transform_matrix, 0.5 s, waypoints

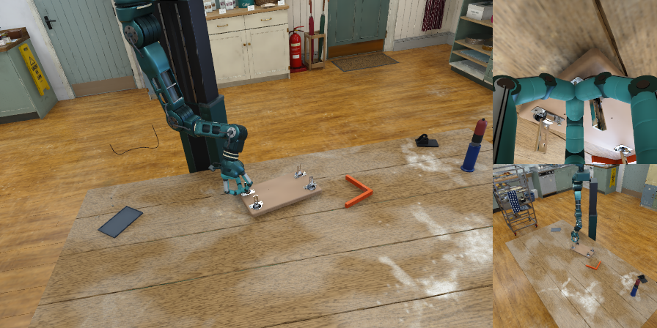R 112 366 38, -6 20 -98, -94 33 13, 0, tips 0 -8 136, 8 4 136, -7 4 136. Base. Camera 907 1019 870, -66 -50 -56, -54 83 -11
matrix: -0.347 -0.936 -0.065 0.112 -0.923 0.328 0.199 0.366 -0.165 0.129 -0.978 0.038; gripper: 0.000; thumb: 0.000 -0.008 0.136; index: 0.008 0.004 0.136; middle: -0.007 0.004 0.136
base: 0.000 0.000 0.000

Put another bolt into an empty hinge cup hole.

matrix: -0.346 -0.936 -0.064 0.111 -0.924 0.328 0.199 0.368 -0.165 0.128 -0.978 0.035; thumb: 0.000 -0.007 0.135; index: 0.006 0.004 0.134; middle: -0.005 0.003 0.134
